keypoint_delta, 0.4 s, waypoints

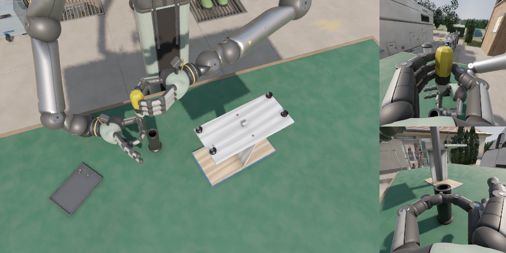R -131 783 411, 99 -3 -14, -14 0 -99, 0, tips 0 -8 129, 23 89 139, 0 3 130, -23 88 140. L -121 602 416, -80 -1 -60, -60 0 80, 26, tips 0 24 145, 23 -20 146, 0 -20 146, -23 -20 147. Base. Camera 1634, 2 87 49, 100 -2 0

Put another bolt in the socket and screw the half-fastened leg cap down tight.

R440467437485595513486597513t500504497i500499501m500498500r500500500 L499499500510500489492500513t500475490i500513496m500513495r500514495 B500500500
